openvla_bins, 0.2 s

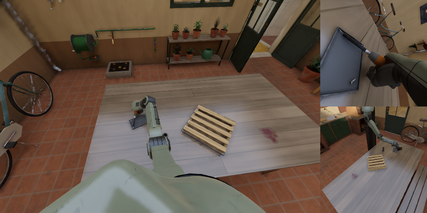R -178 32 1053, 7 23 97, -99 -6 9, 0, tips 44 76 123, 27 49 77, 7 48 77, -14 45 71. Base. Head 50 50. Camera 845, 0 -64 -77

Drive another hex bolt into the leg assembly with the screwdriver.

128 130 129 128 128 128 0 128 128 128 128 128 128 128 128 128 128 128 128 128 128 128 128 128
